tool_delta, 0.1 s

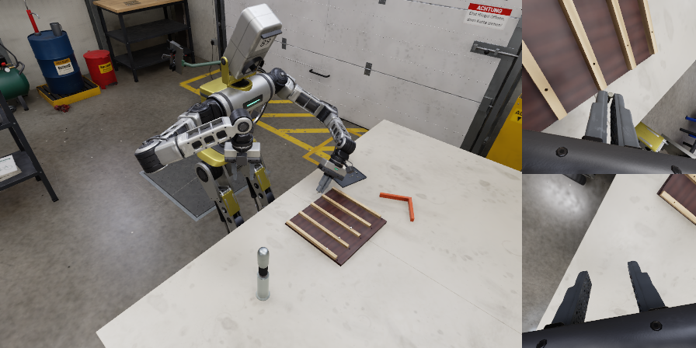R -58 703 851, 0 100 0, 100 0 -1, 44. L 251 926 1031, -47 77 -42, -84 -54 -4, 6. Base. Camera 1011, 0 63 77, 100 0 0

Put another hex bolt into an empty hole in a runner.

R500500500 L527530530501516539494
